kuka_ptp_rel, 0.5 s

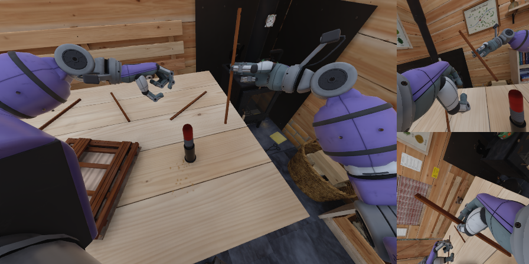R joints 81 21 -38 92 85 -52 78, 572 89 303, -27 96 1, 87 25 -43, 7, tips 16 38 124, 23 60 125, 6 60 125, -10 43 56. L joints 4 78 28 117 118 -37 -18, 470 270 231, 20 -52 -83, -82 38 -43, 12, tips 17 -28 106, 17 -67 108, 6 -43 74, -10 -41 66. Torso joints 375. Base. Head 24 51. Camera 173 30 488, 58 25 -78, 40 -92 0

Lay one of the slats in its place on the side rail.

R: PTP_REL {A1 0.01, A2 0.01, A3 -0.08, A4 0.24, A5 -0.21, A6 0.04, A7 0.27}
R: GRIP(0.0)
L: PTP_REL {A1 -0.12, A2 -0.38, A3 0.37, A4 0.05, A5 -0.16, A6 -0.35, A7 0.01}
SET_base({forward -16.4, left 21.1, turn_left 1.33})
